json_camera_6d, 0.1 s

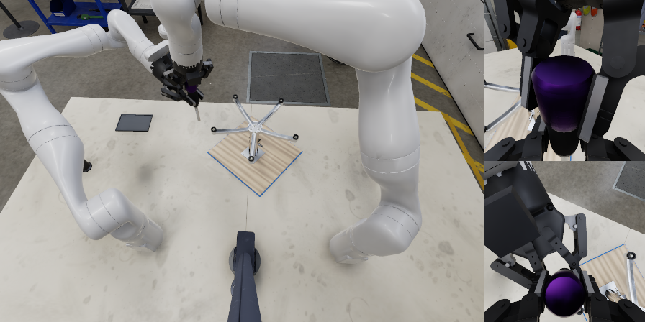R -154 -236 675, -17 14 98, 93 -32 20, 36. L -155 -207 725, 73 68 3, -61 68 -40, 30. Camera 1570, 0 -51 -86
{"right": {"position": [-0.154, -0.236, 0.675], "rotation": [-0.340, -0.937, 0.079, 0.926, -0.318, 0.205], "gripper": 0.036}, "left": {"position": [-0.155, -0.207, 0.725], "rotation": [0.295, -0.276, -0.915, -0.613, 0.680, -0.403], "gripper": 0.030}}

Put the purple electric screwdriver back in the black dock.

{"right": {"position": [-0.154, -0.236, 0.675], "rotation": [-0.341, -0.937, 0.078, 0.925, -0.319, 0.204], "gripper": 0.058}, "left": {"position": [-0.155, -0.207, 0.725], "rotation": [0.296, -0.277, -0.914, -0.612, 0.680, -0.404], "gripper": 0.000}}
